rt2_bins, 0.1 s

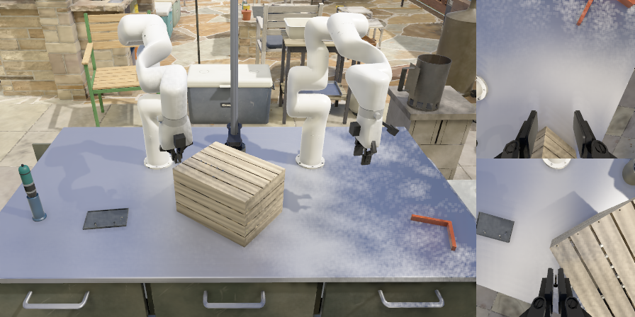R 425 -188 261, -20 -6 -98, -38 92 2, 6. L 401 431 249, 0 0 -100, 98 17 0, 50. Camera 1581 5 976, -85 1 -53, 1 100 0

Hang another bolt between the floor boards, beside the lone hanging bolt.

0 129 146 132 125 129 149 254 128 128 128 128 128 128 111
